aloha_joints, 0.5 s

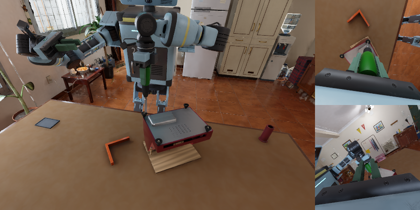R joints 70 33 -32 76 -43 69 -42, 549 -141 521, 2 99 10, 94 2 -34, 18. L joints 107 24 -84 90 -83 99 -33, 474 95 382, 1 0 -100, -99 17 -1, 38. Torso joints 509. Base. Camera 1050 252 649, -82 -15 -55, -20 98 3
[1.874, 0.423, -1.460, 1.565, -1.453, 1.730, -0.581, 0.34, 1.222, 0.575, -0.555, 1.323, -0.756, 1.208, -0.729, 0.17, 0.509, 0.000, 0.000, 0.000]

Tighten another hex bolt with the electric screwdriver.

[1.870, 0.405, -1.461, 1.563, -1.455, 1.725, -0.566, 0.00, 1.221, 0.576, -0.555, 1.324, -0.756, 1.208, -0.729, 0.17, 0.509, 0.000, 0.000, 0.000]
